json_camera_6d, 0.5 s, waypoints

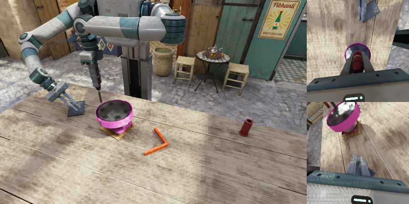R -449 34 1010, 67 67 31, -63 74 -24, 11. L -271 -95 827, -2 80 60, 11 -59 80, 30. Base. Camera 698, 2 -81 -59
{"right": {"position": [-0.449, 0.034, 1.010], "rotation": [0.388, 0.039, -0.921, -0.633, 0.737, -0.236], "gripper": 0.011}, "left": {"position": [-0.271, -0.095, 0.827], "rotation": [-0.994, -0.077, 0.074, 0.105, -0.594, 0.797], "gripper": 0.030}, "base": [0.000, 0.000, 0.000]}

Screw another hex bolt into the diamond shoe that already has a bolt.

{"right": {"position": [-0.475, 0.025, 1.034], "rotation": [0.146, 0.635, -0.759, -0.965, 0.261, 0.033], "gripper": 0.010}, "left": {"position": [-0.154, -0.074, 0.808], "rotation": [-0.972, 0.128, -0.196, -0.234, -0.587, 0.775], "gripper": 0.020}, "base": [0.000, 0.000, 0.000]}
